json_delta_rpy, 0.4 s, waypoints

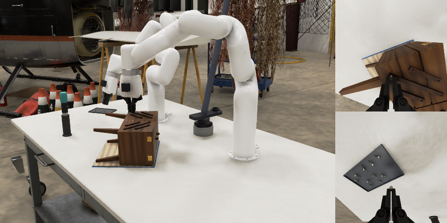R 213 -646 80, 31 -5 -95, 4 100 -4, 2. L 357 -90 184, 0 0 -100, -51 86 0, 6. Camera 1191 1366 635, -56 -78 -27, -81 58 -2

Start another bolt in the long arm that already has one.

{"right": {"position": {"x": -0.2, "y": 0.2, "z": -0.3}, "rotation": {"roll": 0.3, "pitch": 0.1, "yaw": -0.1}, "grip": 0.00}, "left": {"position": {"x": -0.7, "y": -10.0, "z": -2.0}, "rotation": {"roll": -0.1, "pitch": -0.2, "yaw": -52.9}, "grip": 0.00}}
